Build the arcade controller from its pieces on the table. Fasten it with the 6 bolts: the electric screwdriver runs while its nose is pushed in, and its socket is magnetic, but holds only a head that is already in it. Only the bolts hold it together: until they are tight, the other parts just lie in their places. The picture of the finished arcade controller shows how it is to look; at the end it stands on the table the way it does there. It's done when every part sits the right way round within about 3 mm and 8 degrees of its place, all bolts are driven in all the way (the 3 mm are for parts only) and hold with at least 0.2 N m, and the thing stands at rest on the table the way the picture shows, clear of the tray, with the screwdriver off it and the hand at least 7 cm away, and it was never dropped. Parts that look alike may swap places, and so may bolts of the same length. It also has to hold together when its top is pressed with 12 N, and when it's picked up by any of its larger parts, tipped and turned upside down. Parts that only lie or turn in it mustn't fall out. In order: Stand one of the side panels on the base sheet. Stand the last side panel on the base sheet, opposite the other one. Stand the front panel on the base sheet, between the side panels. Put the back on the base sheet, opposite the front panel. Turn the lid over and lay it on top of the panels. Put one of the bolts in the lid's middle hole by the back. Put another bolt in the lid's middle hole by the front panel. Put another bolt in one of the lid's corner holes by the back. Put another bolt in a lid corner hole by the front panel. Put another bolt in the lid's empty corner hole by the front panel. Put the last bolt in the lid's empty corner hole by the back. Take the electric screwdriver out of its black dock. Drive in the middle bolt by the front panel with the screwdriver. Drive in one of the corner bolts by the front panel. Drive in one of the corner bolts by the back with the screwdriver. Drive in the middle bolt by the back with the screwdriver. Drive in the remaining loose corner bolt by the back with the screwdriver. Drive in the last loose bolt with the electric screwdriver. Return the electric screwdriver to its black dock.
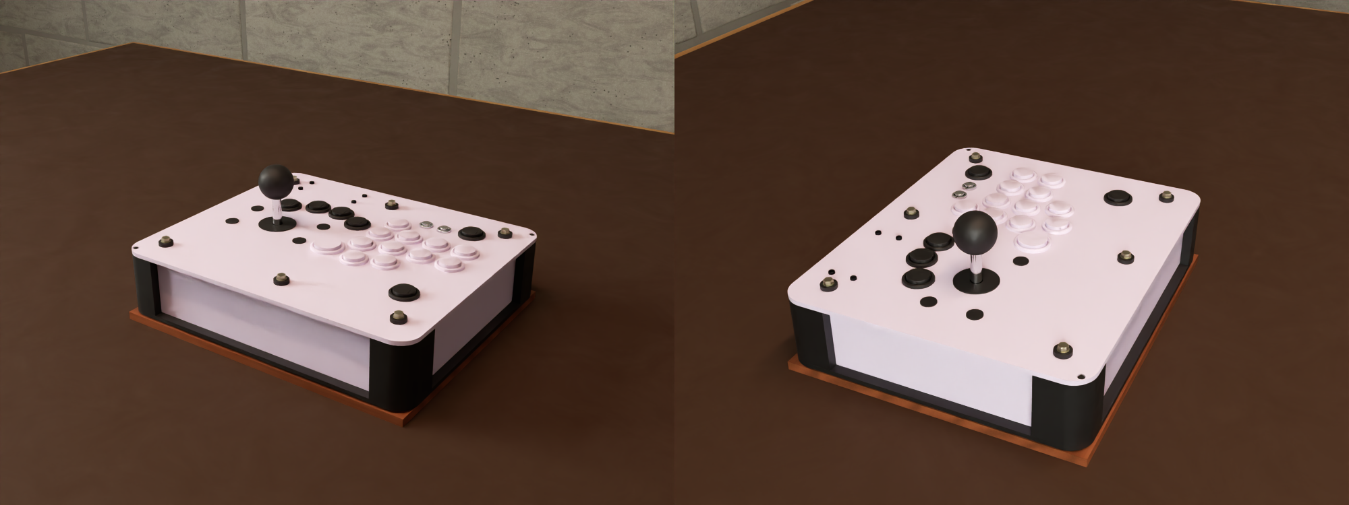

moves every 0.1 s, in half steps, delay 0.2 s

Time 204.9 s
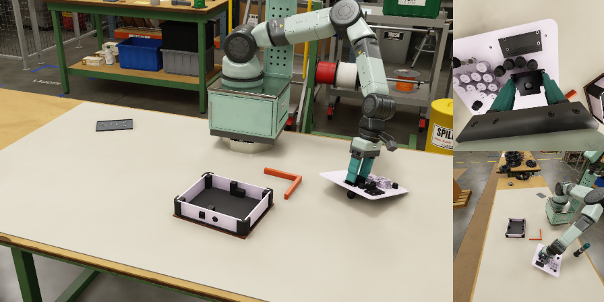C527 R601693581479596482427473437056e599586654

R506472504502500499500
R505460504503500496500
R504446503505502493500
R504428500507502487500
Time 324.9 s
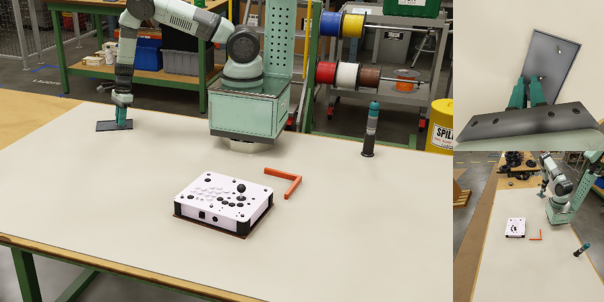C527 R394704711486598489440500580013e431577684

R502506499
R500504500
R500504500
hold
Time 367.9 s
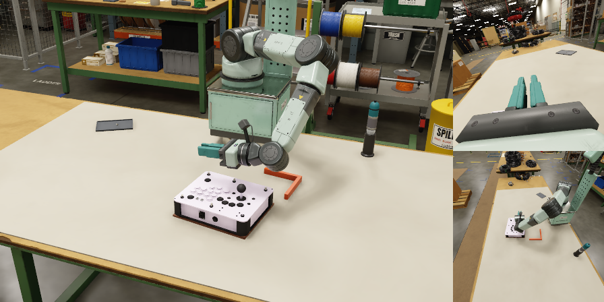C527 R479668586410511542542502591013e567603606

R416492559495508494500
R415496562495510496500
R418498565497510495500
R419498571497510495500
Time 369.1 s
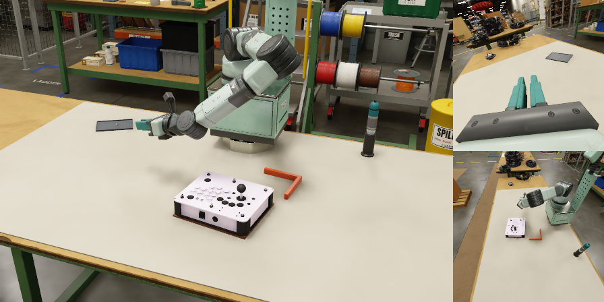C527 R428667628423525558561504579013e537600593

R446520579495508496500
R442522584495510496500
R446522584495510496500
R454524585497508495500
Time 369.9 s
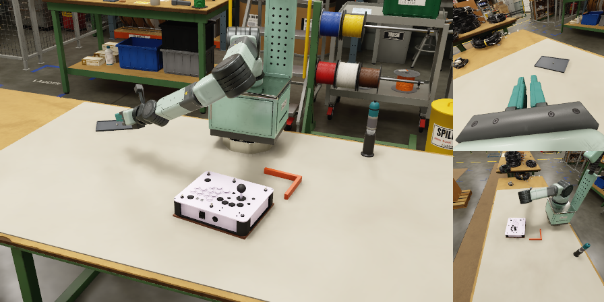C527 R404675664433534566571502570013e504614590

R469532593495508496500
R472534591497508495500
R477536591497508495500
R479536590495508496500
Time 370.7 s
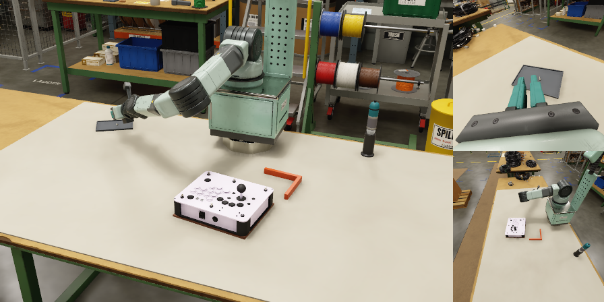C527 R392690704445542572580501560013e472635603

R494542537
R498532521497502499500
R498524510
R499516503500500500500
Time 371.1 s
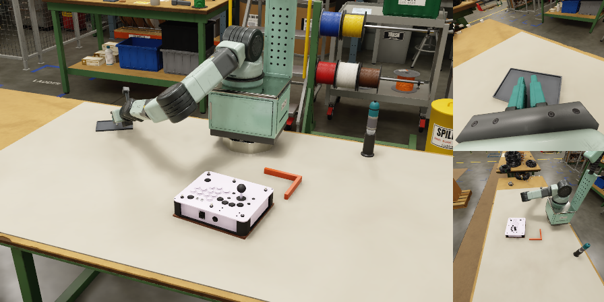C527 R389700717450545574583500556013e463643612

R499510498
R499506498
hold
R500502500
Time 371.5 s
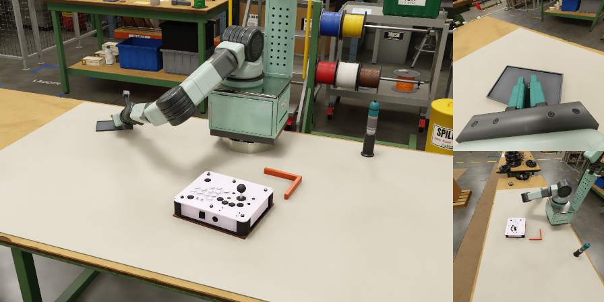C527 R389704718450545574583500556013e462645614

R500502500
R500504500
hold
hold
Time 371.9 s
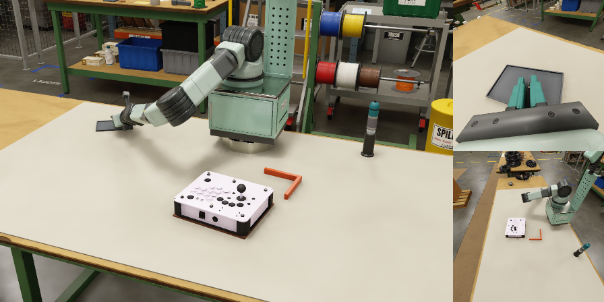C527 R389704718450545574583500556013e462646614

hold
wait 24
R499502498500500500487
hold
hold
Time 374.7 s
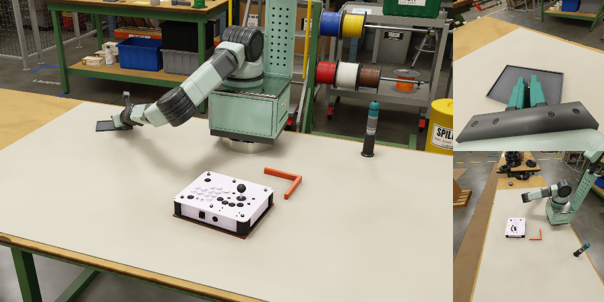C527 R389704718450545574583500556013e462646614

hold
R500500500
R501492497497500499500
R503482487496500500500
R509474473494502501500
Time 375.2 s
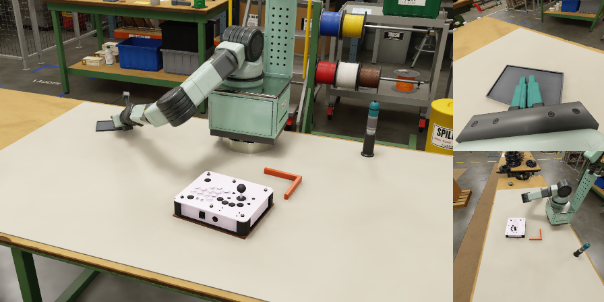C527 R389704718450545574583500556006e462646614

R517470455490504503500
R524470438484506504500
R529470422479506504500
R534474413478506505500
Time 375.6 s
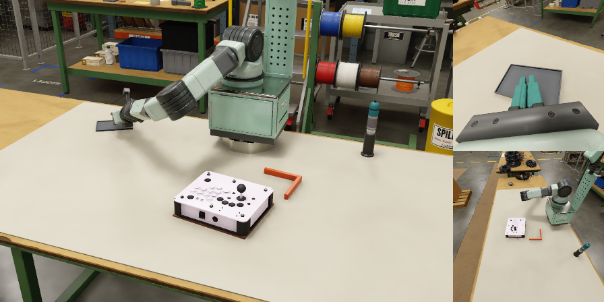C527 R391700713451548572584504555006e463637610

R536478407476508506500
R539478406475510504500
R541480405475510504500
R543484404475508504500
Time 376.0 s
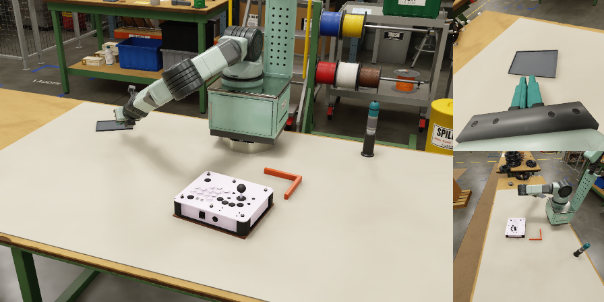C527 R398694694452557566586516549006e470617602

R544486406477510503500
R546484402477510503500
R550482400477510503500
R551482402477512503500
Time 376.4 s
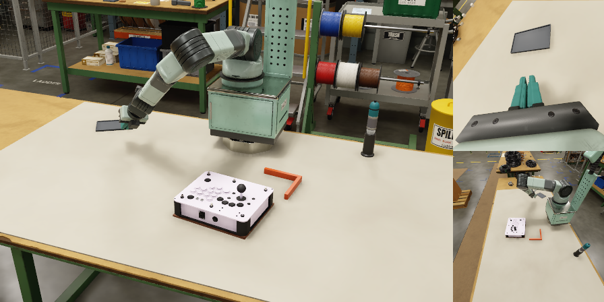C527 R407690674454567558588526540006e478595599

R552484404478512500500
R552488404478512500500
R552490404478512500500
R553488407478512500500
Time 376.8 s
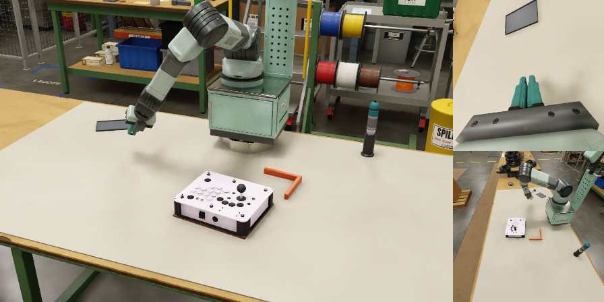C527 R418686653457575550590534528006e488577602

R554488409478512500500
R554490405478512500500
R555494402477512498500
R557494410479512498500
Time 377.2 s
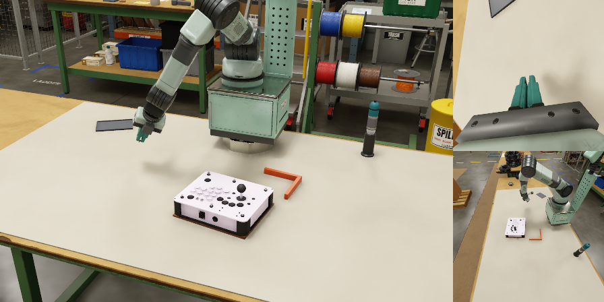C527 R429684633460582540592538514006e496566605

R561494412479514498500
R564494411479514498500
R568496409479514498500
R570498408480514497500
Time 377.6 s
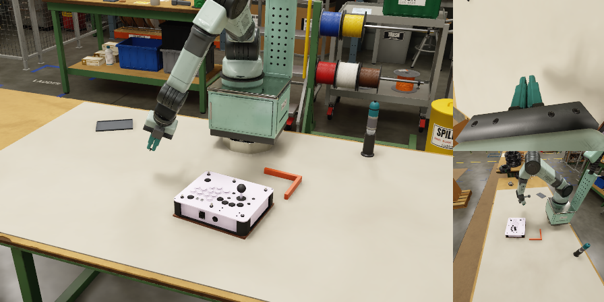C527 R442682613464588530592538498006e503560608

R567500412480514497500
R570500410479514495500e537500497
R571498416479514495500
R574498417479514495500
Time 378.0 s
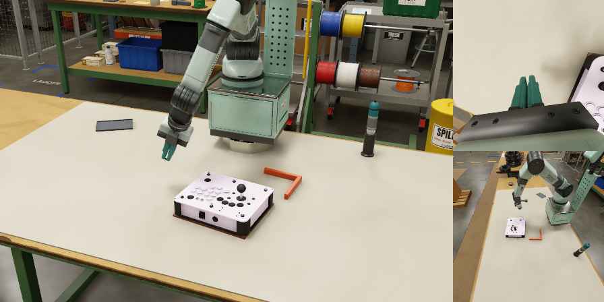C527 R456681593468593520592535483006e510558608

R573500419479514495500
R574502421480514492500
R572504425480514492500
R573506424480516492500
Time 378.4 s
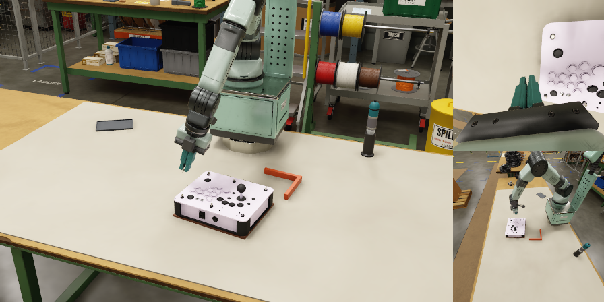C527 R472681575473596509591528468006e518559607

R575506423480516492500
R579508421480514492500
R580508420481514489500
R579510426481516489500
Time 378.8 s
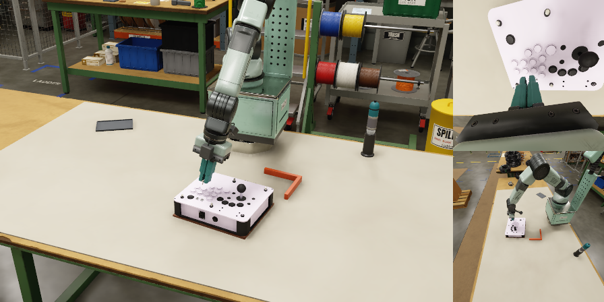C527 R488682559479598498587518455006e524562606

R578514428482516491500
R572518438485512492500
R557522453487510493500
R541522470490506494500
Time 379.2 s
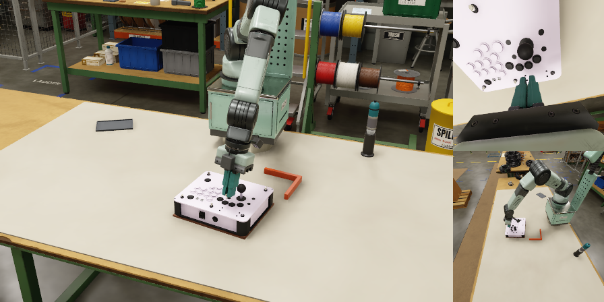C527 R505684542485598487582505443006e531567603

R525522483494504496500
R510518493
R503516501
hold
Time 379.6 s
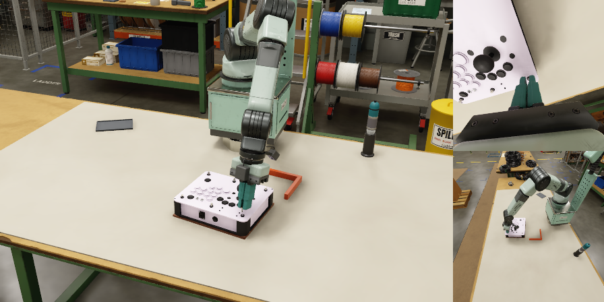C527 R514689535488597481579498439006e534573601

hold
hold
hold
hold
hold
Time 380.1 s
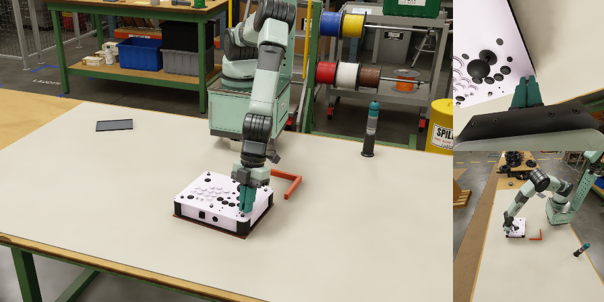C527 R514691535488597480579498439006e535574600

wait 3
R498502501
hold
R497504499
hold
hold
R500500500
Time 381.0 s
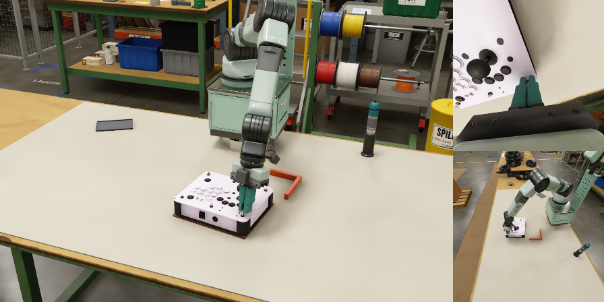C527 R514691535488597481579498439006e534574600

hold
R501502502
hold
R499500503
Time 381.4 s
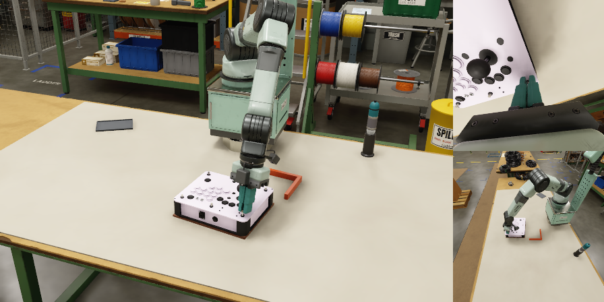C527 R514691535488597480579498439006e534574600

hold
R498500501
hold
R499502498
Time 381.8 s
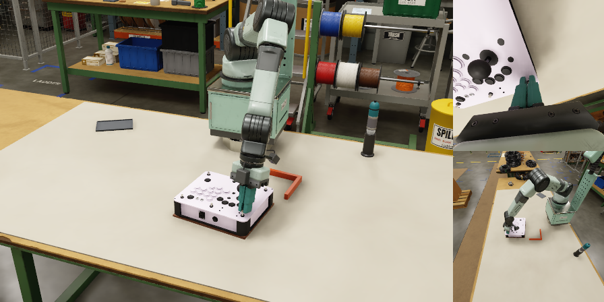C527 R514692535488597480579498439006e534574600

hold
R500502500
hold
hold
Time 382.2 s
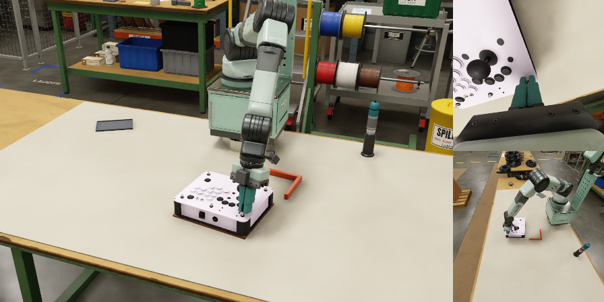C527 R514692535488597481579498439006e534574600

hold
hold
hold
hold
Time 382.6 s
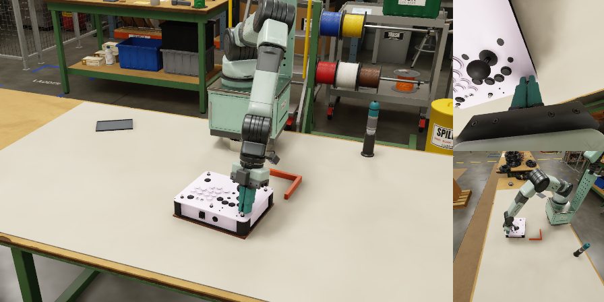C527 R514692535488597480579498439006e534574600

hold
hold
hold
hold
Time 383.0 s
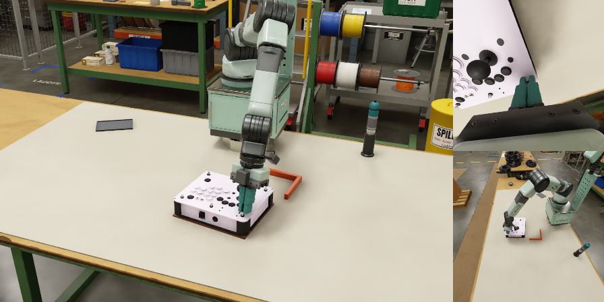C527 R514692535488597480579498439006e534574600

hold
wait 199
R499500503
hold
R499504503
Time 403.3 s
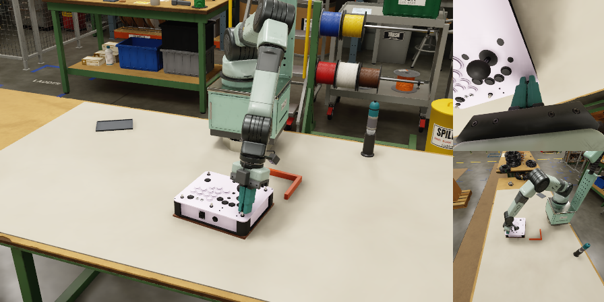C527 R514692535488597480579498439006e534574600

R499506503502500499514
R499504503502500499507
hold
R500500500
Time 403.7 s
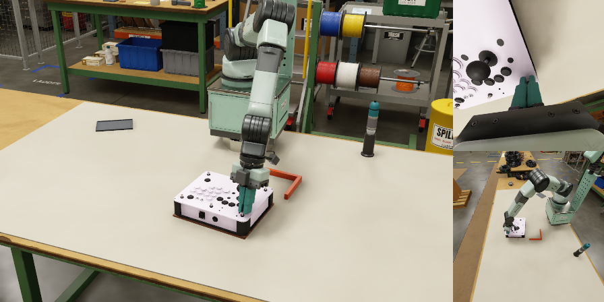C527 R514692535488597480579497439006e534574600

hold
R500496500
R502486499
R506476504500496500500
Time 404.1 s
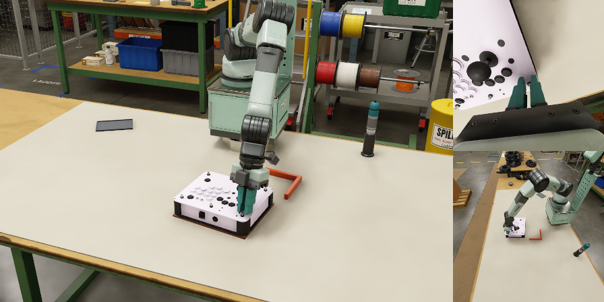C527 R514693536488597481579498439013e534575600

R511468512501492502500
R523462522501484502500
R534458532501476502500
R544458542502470504500
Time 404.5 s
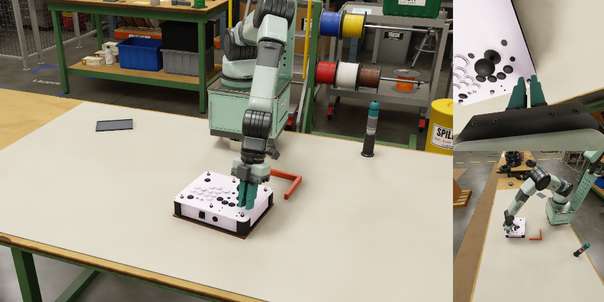C527 R515688537488597480581498441013e534571602

R550460549503464505500
R556462552504460503500
R556464552504460503540
R553466551505462504540
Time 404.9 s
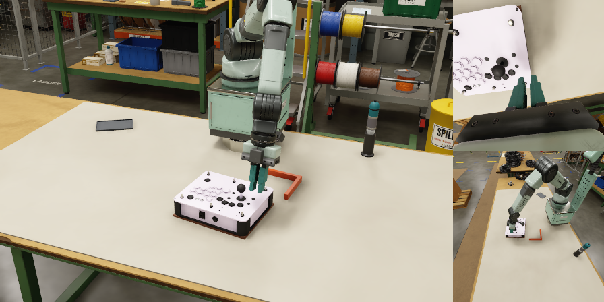C527 R524679545490597479592501460013e537560610

R554468553505462504540
R555470555504462503529
R558470556504462503500
R556470557505462504500
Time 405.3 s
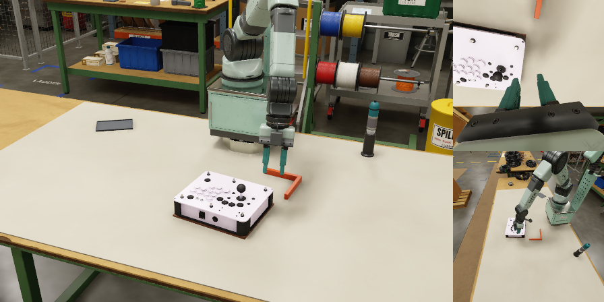C527 R536672557494598479599504488043e539550619

R557470558503462505500
R556474557502462504500
R555478555504462503500
R553480554504462503500
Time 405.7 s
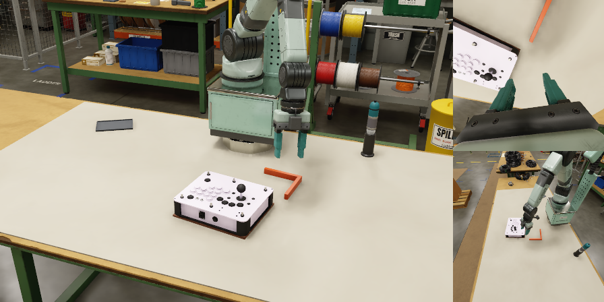C527 R548665569497598480598507517058e542542629

R553478558505460504500
R554476557505460504500
R558476556504462503500
R556478557504462503500
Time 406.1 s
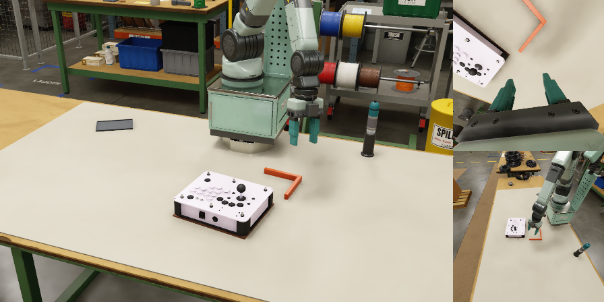C527 R560660581500598481589509545058e542537637

R553480556504462503500
R554482553502462504500
R557484554503462505500
R554486553505462504500
